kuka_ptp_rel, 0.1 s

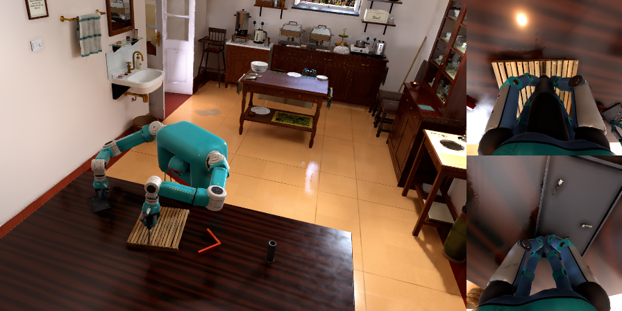R joints 54 44 -43 96 66 -102 99, 490 -232 777, 1 1 -100, 68 -73 0, 0, tips 0 -6 124, 7 0 125, 0 4 124, -6 0 124. L joints 76 63 -55 98 -92 95 44, 512 280 918, 11 -2 -99, 99 -11 11, 23, tips 0 20 123, 19 0 122, 0 -17 121, -16 0 122. Torso joints 341. Base. Camera 1261 1415 2069, -66 -57 -49, -69 72 8

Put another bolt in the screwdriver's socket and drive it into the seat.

L: GRIP(8.1)
